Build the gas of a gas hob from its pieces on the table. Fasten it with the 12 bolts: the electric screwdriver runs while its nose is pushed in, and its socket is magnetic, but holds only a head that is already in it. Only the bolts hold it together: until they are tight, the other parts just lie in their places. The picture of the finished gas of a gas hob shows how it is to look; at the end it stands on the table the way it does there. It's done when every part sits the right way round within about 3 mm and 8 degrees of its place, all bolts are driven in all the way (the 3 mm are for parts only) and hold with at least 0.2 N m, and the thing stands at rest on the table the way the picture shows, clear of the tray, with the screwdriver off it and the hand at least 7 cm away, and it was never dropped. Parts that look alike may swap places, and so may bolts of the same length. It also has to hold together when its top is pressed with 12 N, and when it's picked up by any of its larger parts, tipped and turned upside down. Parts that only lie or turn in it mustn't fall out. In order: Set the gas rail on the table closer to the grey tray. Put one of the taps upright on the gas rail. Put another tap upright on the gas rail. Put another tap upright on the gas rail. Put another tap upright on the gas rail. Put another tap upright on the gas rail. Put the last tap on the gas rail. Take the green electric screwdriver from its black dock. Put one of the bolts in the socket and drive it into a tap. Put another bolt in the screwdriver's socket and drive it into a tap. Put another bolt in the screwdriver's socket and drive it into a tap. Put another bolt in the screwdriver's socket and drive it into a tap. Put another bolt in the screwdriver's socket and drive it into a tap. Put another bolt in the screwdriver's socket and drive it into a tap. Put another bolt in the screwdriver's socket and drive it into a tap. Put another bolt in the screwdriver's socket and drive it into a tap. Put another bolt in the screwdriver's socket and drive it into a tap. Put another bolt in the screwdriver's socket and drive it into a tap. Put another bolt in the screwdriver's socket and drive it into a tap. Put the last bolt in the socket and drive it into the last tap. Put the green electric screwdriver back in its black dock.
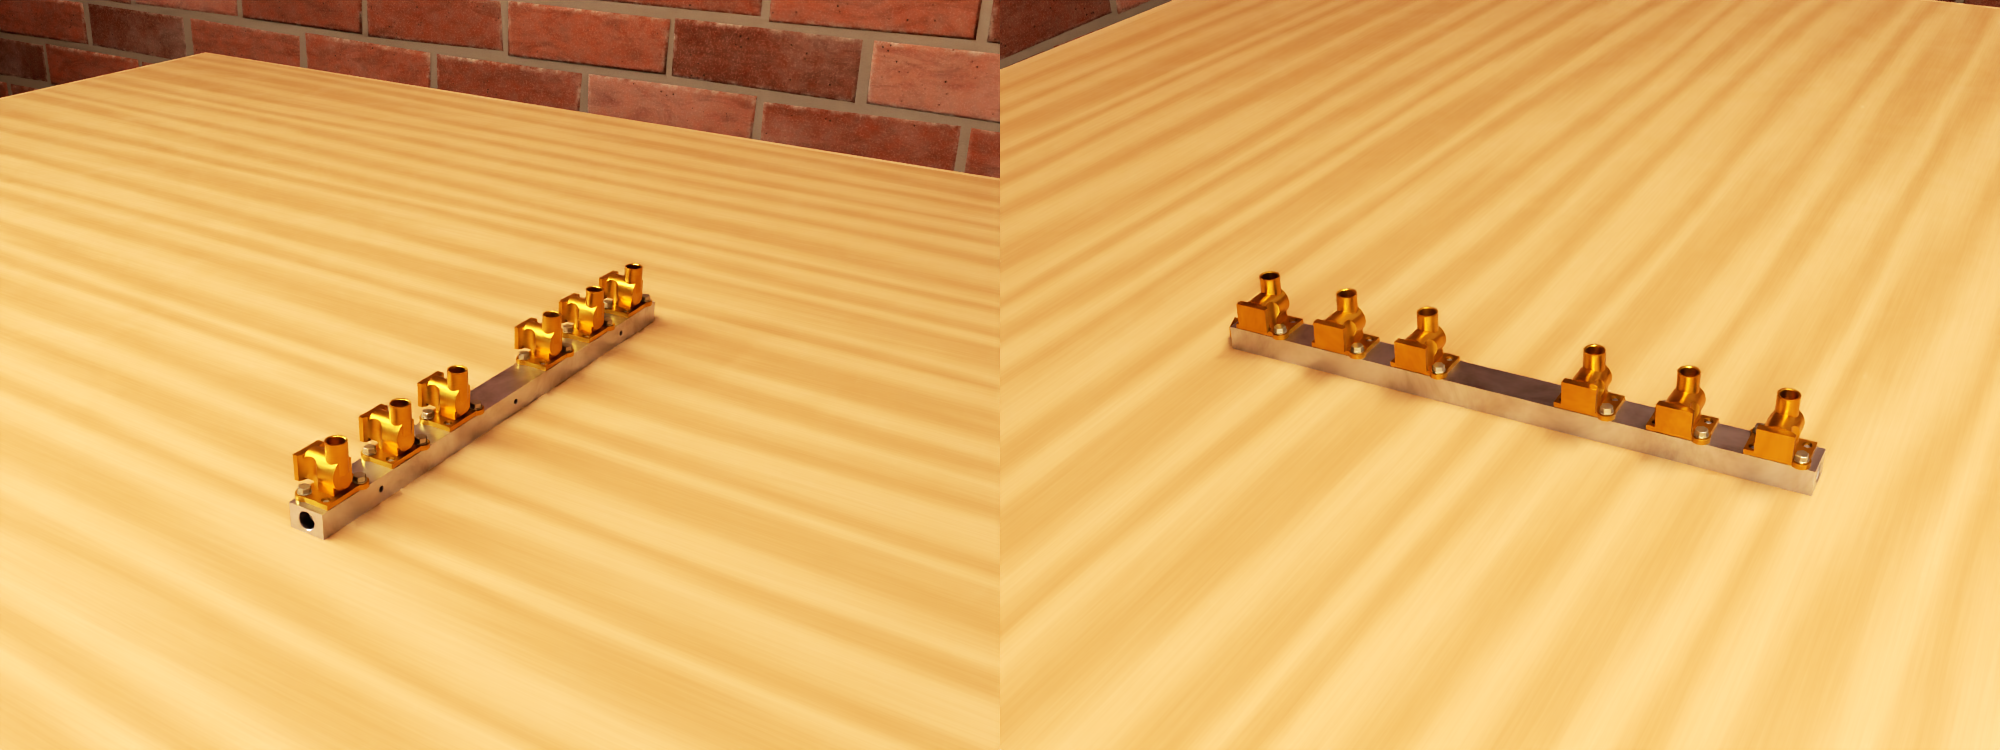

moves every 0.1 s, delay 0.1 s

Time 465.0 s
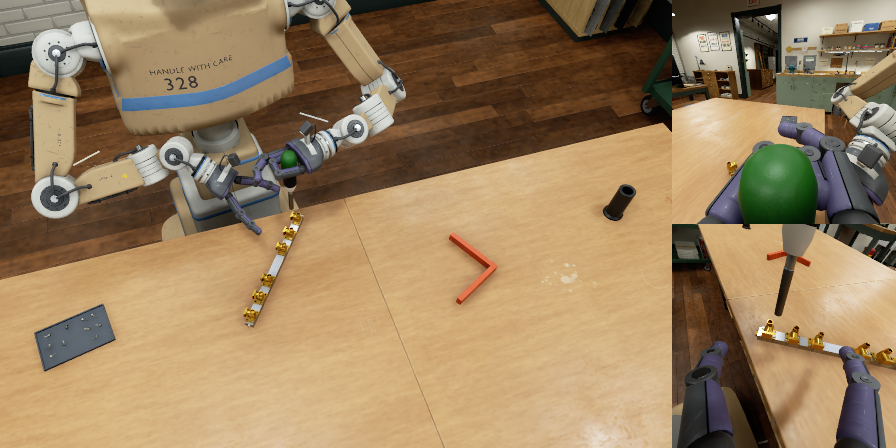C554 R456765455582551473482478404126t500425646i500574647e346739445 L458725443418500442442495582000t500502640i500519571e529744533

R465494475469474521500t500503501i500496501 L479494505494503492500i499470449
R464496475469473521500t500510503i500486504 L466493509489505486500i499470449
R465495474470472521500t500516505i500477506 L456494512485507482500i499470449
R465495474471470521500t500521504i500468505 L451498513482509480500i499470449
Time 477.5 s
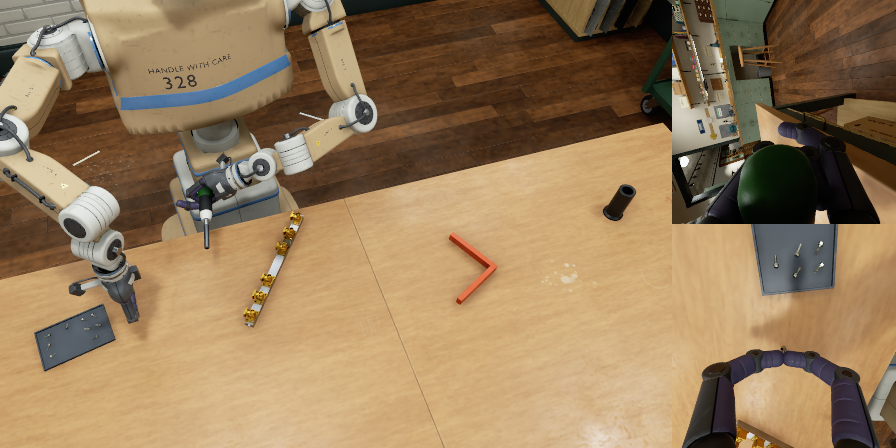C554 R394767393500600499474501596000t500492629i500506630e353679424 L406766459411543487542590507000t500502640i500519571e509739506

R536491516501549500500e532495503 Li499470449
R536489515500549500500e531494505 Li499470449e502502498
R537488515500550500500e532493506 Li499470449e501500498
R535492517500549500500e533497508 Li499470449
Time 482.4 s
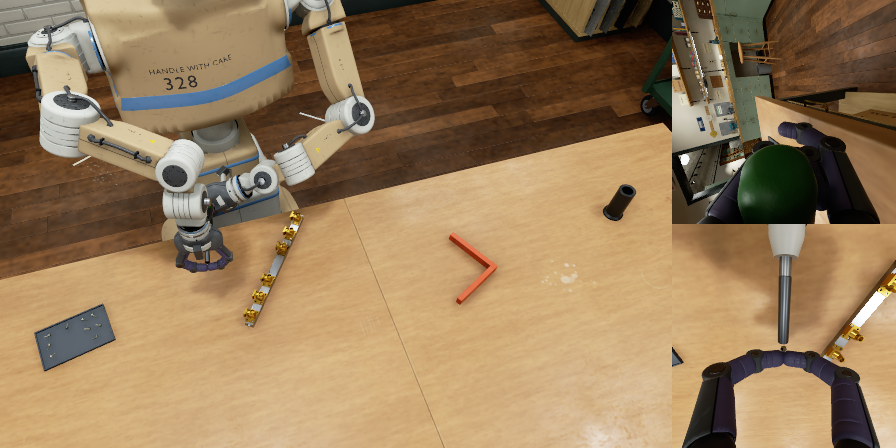C554 R431759409500600501599500514000t500493629i500506630e384672430 L407766449411543486542590507000t500502640i500519571e506736501

L502498494i499470449
L502498493i499470449
L502498494i499470449
L502498495i499470449
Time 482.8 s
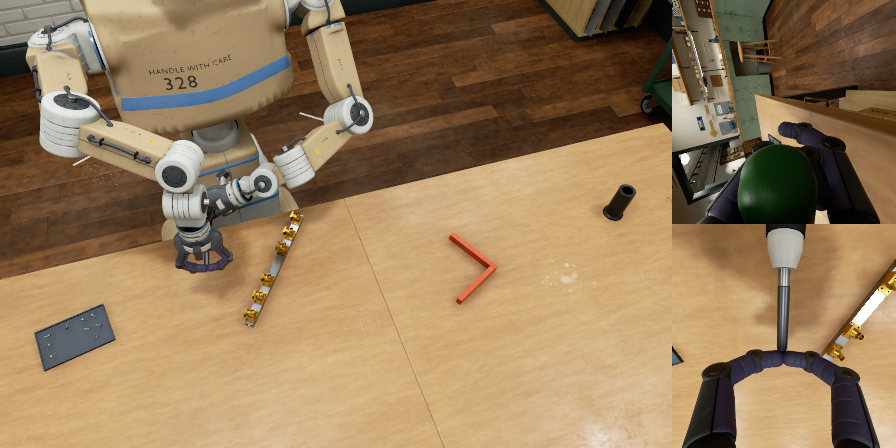C554 R431759409500600500599500514000t500492629i500506630e384672430 L407766447411543486542590507000t500502640i500519571e505735499

Li499470449
Li499470449
Li499470449
L501498500i499470449
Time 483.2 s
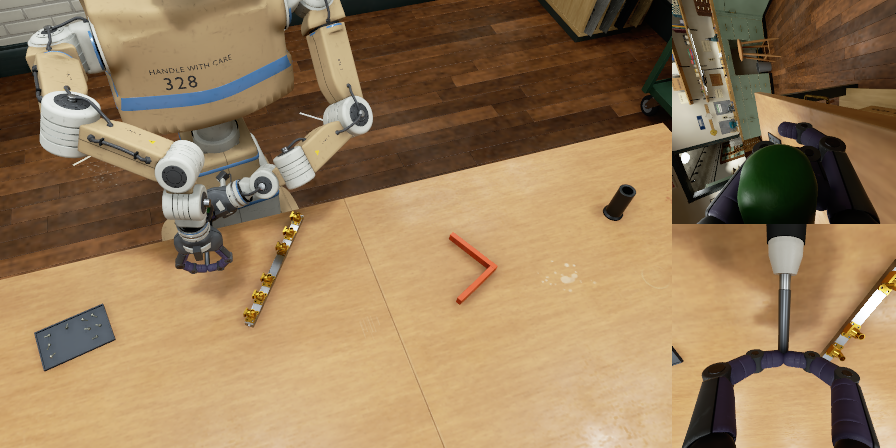C554 R431759409500600500599500514000t500493629i500505630e384672430 L407766446411543485542590507000t500502640i500519571e505735499

L500498502i499470449
L500498503i499470449
L501498503i499470449
L501498502i499470449
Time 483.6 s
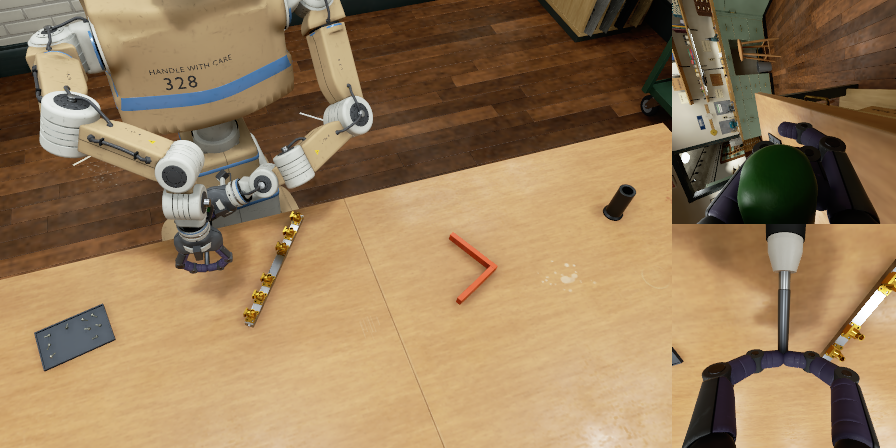C554 R431759409500600500599500514000t500493629i500505630e384672430 L407766447411543485542590507000t500502640i500519571e505735499

Li499470449
L500498501i499470449
Li499470449
Li499470449
Li499470449
Li499470449
Li499470449
Li499470449
Li499470449
Li499470449
Li499470449
Li499470449
Li499470449
Li499470449
Li499470449
Li499470449
Li499470449
Li499470449
Li499470449
Li499470449
Li499470449
Li499470449
Li499470449
Li499470449
Li499470449
Li499470449
Li499470449
Li499470449
Li499470449
Rt500506496i500489492 Li499470449
Rt500501499i500497498 Li499470449
Rt500498500i500501500 Li499470449
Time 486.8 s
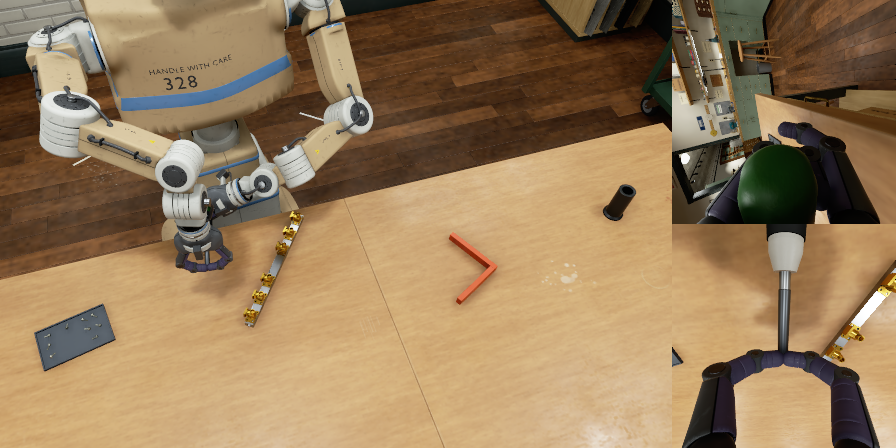C554 R431759409500600501599500514000t500493629i500505630e384672430 L407766447411543486542590507000t500502640i500519571e505735499

Rt500496500i500504500 Li499470449
Rt500493500i500509500 Li499470449
Rt500486502i500513501 Li499470449
Rt500486502 Li499470449
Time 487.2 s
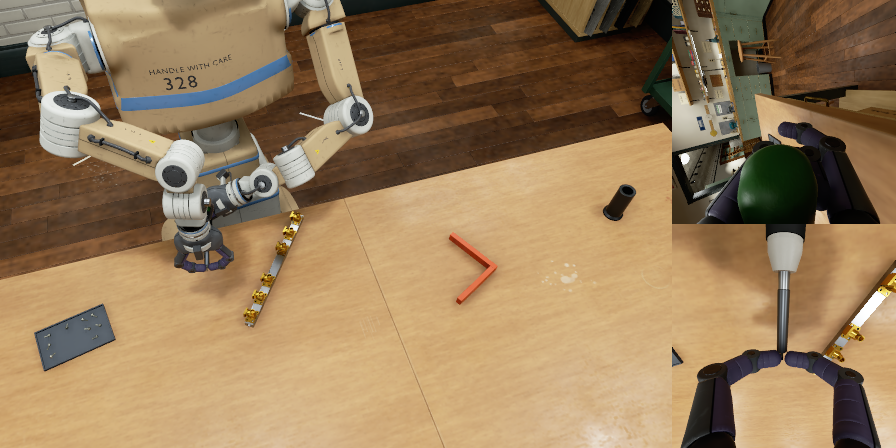C554 R431759409500600501599500514006t500487629i500510629e384672430 L407766447411543486542590507000t500502640i500519571e505735499

Rt500494501 Li499470449
Rt500501499 Li499470449
Rt500503499 Li499470449
Li499470449
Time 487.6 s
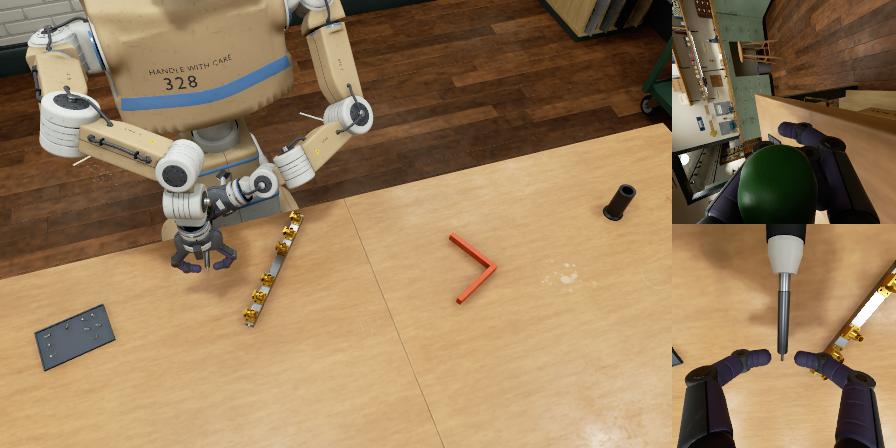C554 R431759409500600501599500514023t500479630i500519630e384672430 L407766447411543486542590507000t500502640i500519571e505735499

Li499470449
L500497503500500500500i499470449
L501495509502499501500i499470449
R500499500500501499500 L503490516505496502500i499470449
R501498498501503497500 L507480525509492505500i499470449
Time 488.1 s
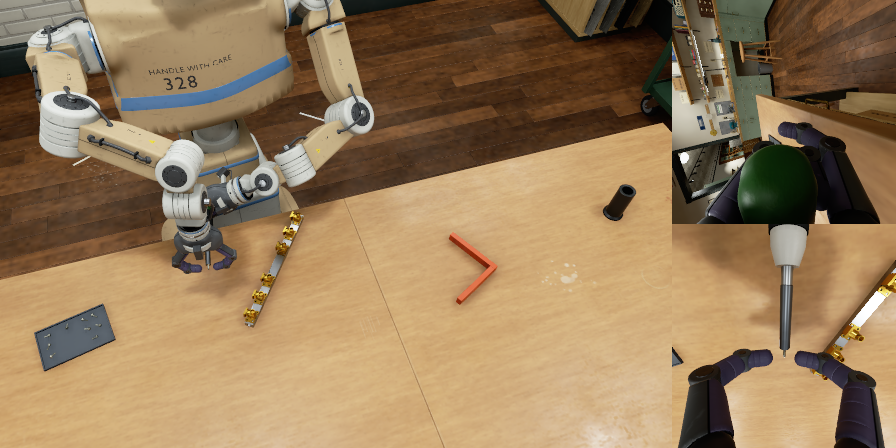C554 R431759409500600501599500514022t500480630i500519631e384672430 L408765449410542486541591510000t500502640i500519571e506735500

R502498495503506493500 L511469531514488508500i499470449
R504498495507512485500 L516462530519485511500i499470449
R505499496511519477500t500492500i500509500 L521458526522483514500i499470449
R506499500515525472500t500485505i500521510e438527483 L524457519524483517500i499470449
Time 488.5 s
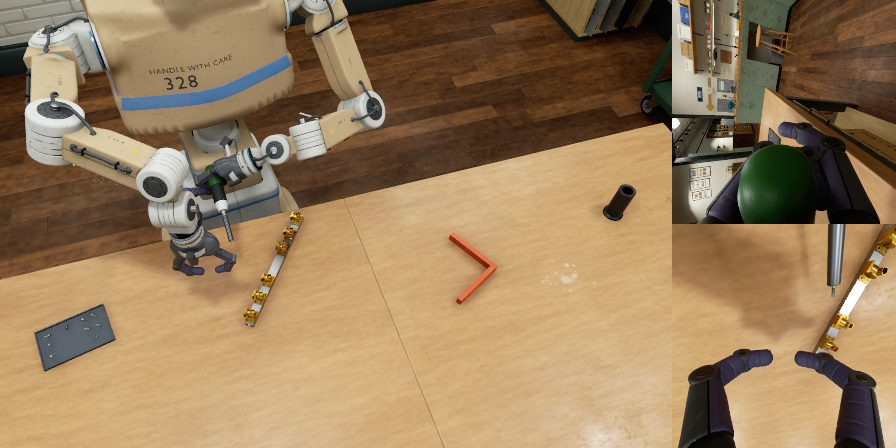C554 R433758407515599506599485501022t500480630i500519631e377674428 L414752460409535477525590537000t500502640i500519571e513741511

R508499506518529471500t500493502i500508503 L527457511525484518500i499470449e523502525
R511499511521532472500t500491504i500514508 L532459502525485520500i499470449
R514501517524533474500t500488510i500515508 L536463494526485521500i499470449
R518501524525534477500t500472513i500529510e458545508 L539467485525486522500i499470449
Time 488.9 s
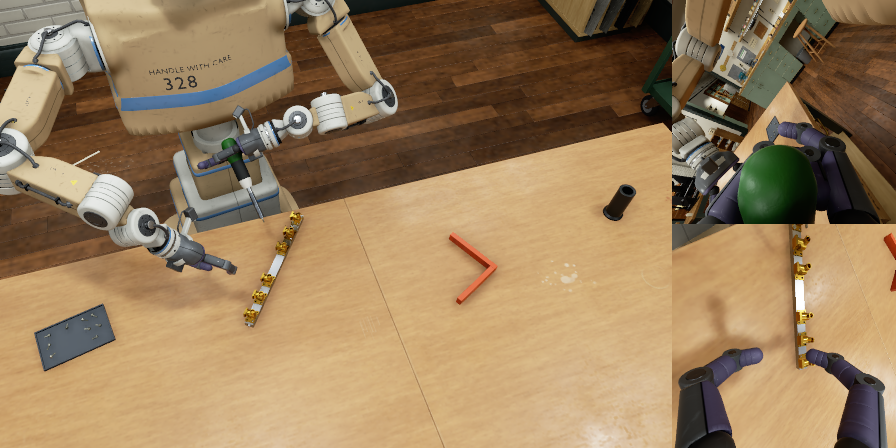C554 R438759410555582514577456455050t500468634i500534638e352688423 L426736463409521466491572568000t500501640i500519571e523743522

R522503532526534481500t500465510i500533507 L541474479525487522500i499470449
R526505539526534484500t500474505i500524503 L543480473524489523500i499470449
R528507544524533486500t500484501i500516500 L543486470522490522500i499470449
R528508547522531488500t500491499 L543493468520491521500i499470449
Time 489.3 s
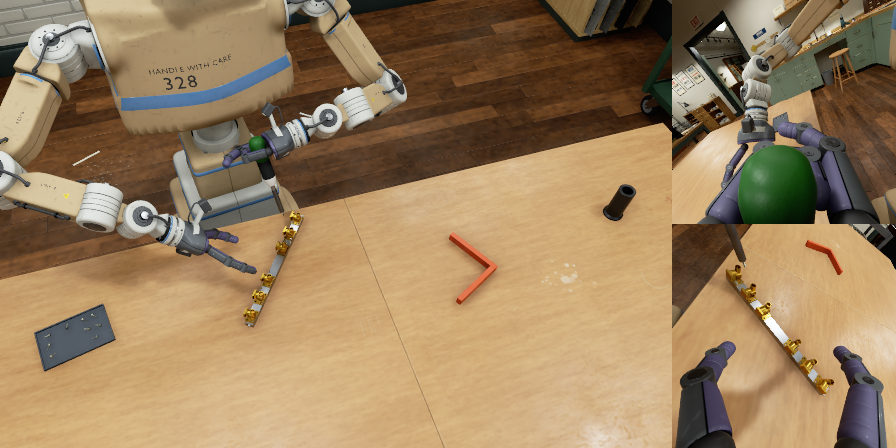C554 R448760422579561507535465413121t500432647i500569647e339706427 L443726453411507455460536584000t500501640i500519571e529741529

R527508549520530489500e511546517 L539499470518493519500i499470449
R528509549518530490500 L531506476514494516500i499470449
R526510548515529491500t500499500 L522509483510496511500i499470449
R521511541511525492500 L511510491506498506500i499470449
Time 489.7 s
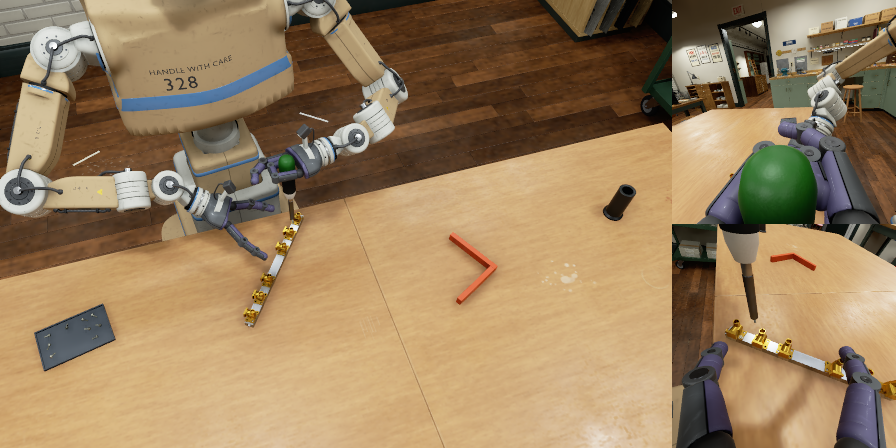C554 R460764440585550487491489401126t500425646i500574647e343724434 L458727441415497447447504585000t500501640i500519571e529742531

R514512531508519494500 L504507497i499470449
R507512519505512497500e515527525 L500504500i499470449
R503508509 L499500501500499499500i499470449
R501503503500502499500 Li499470449
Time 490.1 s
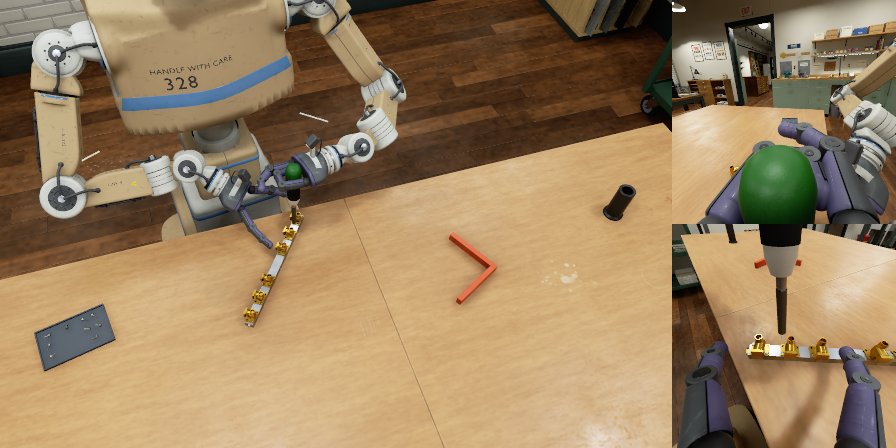C554 R465769451584547472469500405126t500425646i500574647e351742447 L460730439416495446446499584000t500501640i500519571e529743531

R500500502 Li499470449
L499498501501500499500i499470449
Li499470449
Li499470449
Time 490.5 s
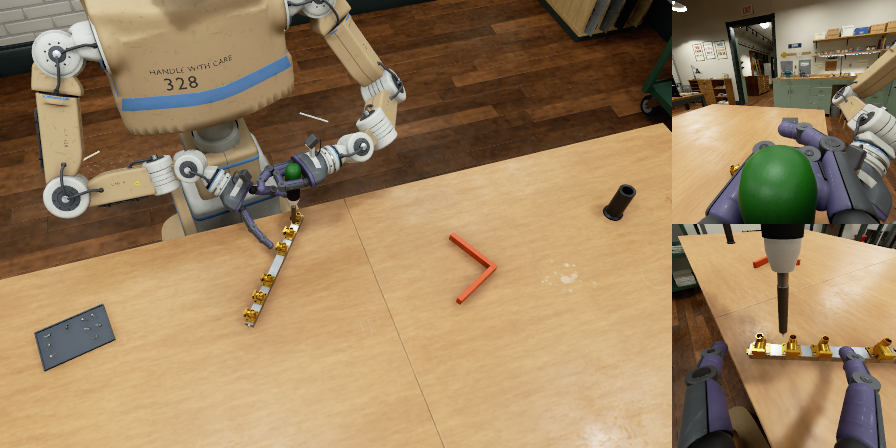C554 R465770451584547471468500405126t500425646i500574647e352743449 L460730439416496446446499584000t500501640i500519571e528743531

Li499470449
Li499470449
Li499470449
Li499470449
Li499470449
Li499470449
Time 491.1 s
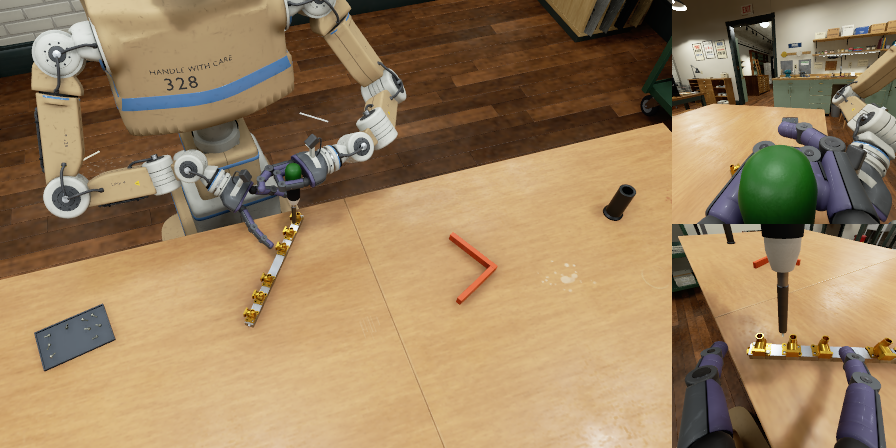C554 R465770451584546471468500405126t500425646i500574647e352743449 L460730439416496446446499584000t500501640i500519571e529743531

Li499470449
Li499470449
Li499470449
Li499470449
Li499470449
Li499470449
Li499470449
Li499470449
Li499470449
Li499470449
Li499470449
Li499470449
Li499470449
Li499470449
Li499470449
